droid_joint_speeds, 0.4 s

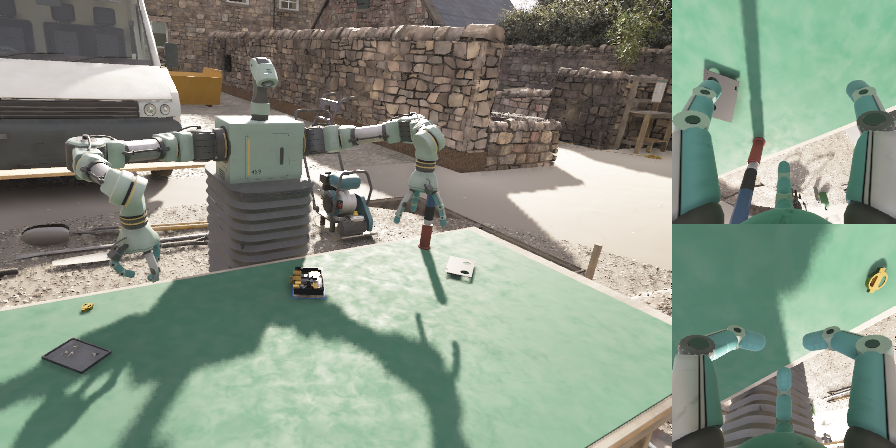R joints 98 71 -102 92 -115 108 -32, 430 -462 98, -12 10 -99, -95 -31 8, 46, tips 0 -31 132, 27 15 133, -27 16 133. L joints 111 48 -107 85 -111 109 -89, 540 328 200, -1 0 -100, 0 -100 0, 142, tips 0 82 147, 71 -41 147, -71 -41 147. Torso joints 280. Base. Camera 1531 -582 650, -80 49 -35, 50 86 7

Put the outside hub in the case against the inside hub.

[-0.19, 0.24, 0.15, -0.09, -0.14, -0.12, 1.45, 0.68, 0.000, 0.000, 0.000, 0.000, 0.000, 0.000, 0.000, 0.000, 0.000, 0.00, 0.00, 0.00, 0.00, 0.00, 0.00, 0.00, 0.00, 0.000, 0.000, 0.000, 0.000, 0.000, 0.000, 0.000, 0.000, 0.000, 0.000, 0.000, 0.000, 0.000]
